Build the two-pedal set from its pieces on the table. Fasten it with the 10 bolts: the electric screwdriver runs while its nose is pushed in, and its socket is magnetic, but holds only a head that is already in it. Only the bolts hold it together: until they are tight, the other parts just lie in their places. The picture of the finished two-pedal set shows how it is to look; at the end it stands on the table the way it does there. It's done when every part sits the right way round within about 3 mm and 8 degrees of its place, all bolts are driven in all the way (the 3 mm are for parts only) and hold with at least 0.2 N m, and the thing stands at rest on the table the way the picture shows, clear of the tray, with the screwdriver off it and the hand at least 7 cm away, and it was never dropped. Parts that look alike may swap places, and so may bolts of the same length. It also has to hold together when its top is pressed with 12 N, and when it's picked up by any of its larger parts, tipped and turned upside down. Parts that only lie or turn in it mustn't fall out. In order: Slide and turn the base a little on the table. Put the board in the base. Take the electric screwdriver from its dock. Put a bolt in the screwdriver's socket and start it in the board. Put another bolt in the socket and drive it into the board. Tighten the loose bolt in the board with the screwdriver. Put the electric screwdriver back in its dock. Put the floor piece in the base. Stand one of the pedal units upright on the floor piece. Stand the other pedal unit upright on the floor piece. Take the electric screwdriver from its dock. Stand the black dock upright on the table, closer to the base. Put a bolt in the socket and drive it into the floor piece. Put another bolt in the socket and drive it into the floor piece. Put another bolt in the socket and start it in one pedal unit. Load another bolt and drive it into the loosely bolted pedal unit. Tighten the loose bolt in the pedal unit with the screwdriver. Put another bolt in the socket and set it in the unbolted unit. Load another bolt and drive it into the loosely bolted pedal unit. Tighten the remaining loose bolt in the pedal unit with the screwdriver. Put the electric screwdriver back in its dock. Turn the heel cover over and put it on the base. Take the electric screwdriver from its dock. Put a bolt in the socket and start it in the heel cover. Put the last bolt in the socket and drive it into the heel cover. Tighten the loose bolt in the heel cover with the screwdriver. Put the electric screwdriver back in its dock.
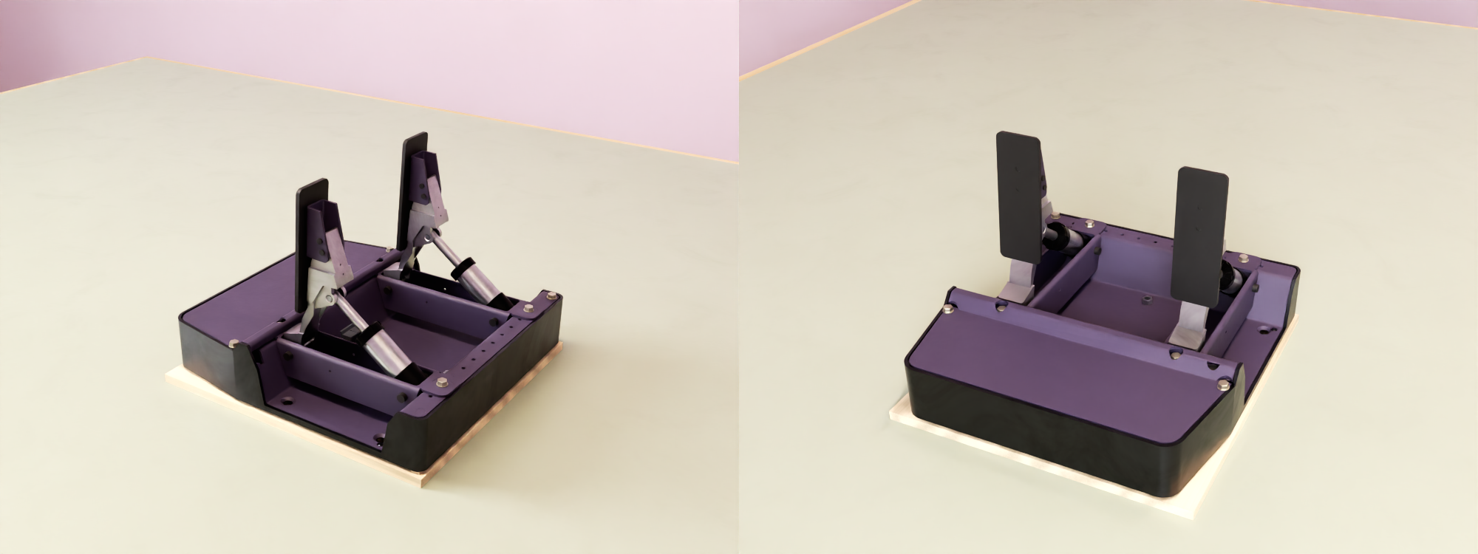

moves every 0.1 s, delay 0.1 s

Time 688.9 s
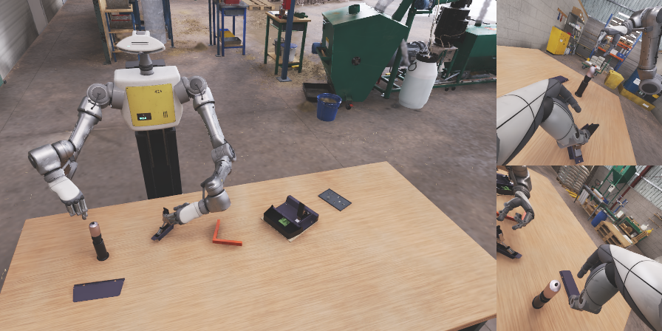C536 R350714469499600499578500438024t514522634i516579636m507547580r489544571e300720542 L424747505429550550558500582024t514478634i516422635m507453580r489457571e476727588

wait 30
Lt499503501i501495502m499500505r500500501
Lt498513502i502486502m499498521r500502514
Lt496523501i504475501m498477544r499489541
Lt496526498i505474498m497443547r499458556
Lt497520497i507482497m501445530r499432541
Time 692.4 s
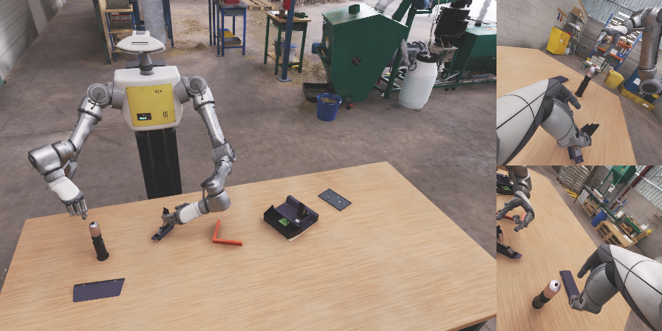C536 R350714469499600499578500438024t514522634i516579636m507547580r489544571e300720542 L424747505429550550558500582047t512491636i518406638m506449605r489458591e476727588

Lm502462510r501451518
Lm502483500r501475501
Lm501492500r501489498
hold
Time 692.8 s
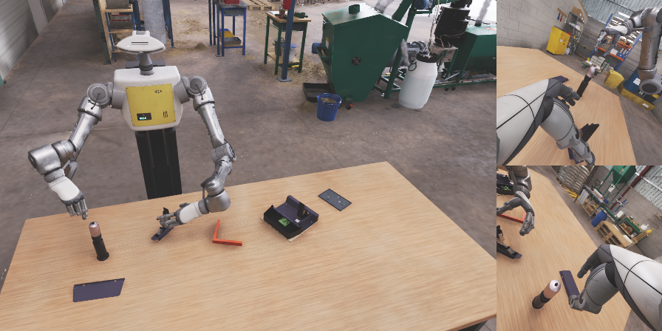C536 R350714469499600499578500438024t514522634i516579636m507547580r489544571e300720542 L424747505429550550558500582104t509510633i525388635m506391636r489395633e476727588

Lr500495499
hold
hold
L499500502499501500500
L499500501497502499500t500497501i500503501m500501500r500501500
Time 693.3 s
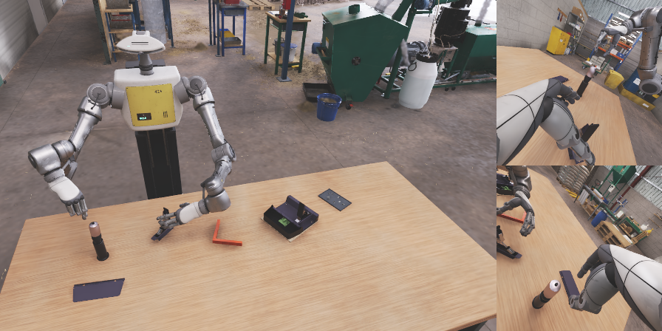C536 R350714469499600499578500438024t514522634i516579636m507547580r489544571e300720542 L424747505429550550558500582104t509511633i525388635m507387636r489387631e476727588

L498501501495505498500t501493501i500507501m500504500r500505500
L497502501493508498500t502490501i500510501m500508500r500508500
L496503500490511497500t502490500i500511500m500510500r500510500
L495503500488512496500t502491500i500510500m500510500r500510500
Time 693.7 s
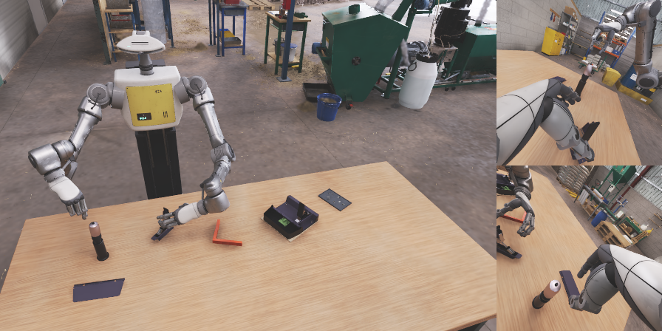C536 R350714469499600499578500438024t514522634i516579636m507547580r489544571e300720542 L424748505434555551563504577094t510503634i525395636m507392636r489392631e474725586

L494503500488513496500t502491500i500510500m500510500r500510500
L494504501488513496500t502490500i500510500m500511500r500510500
L494504501488514496500t502490500i500511500m500511500r500511500
L494504501488514496500t502490500i500510500m500511500r500511500
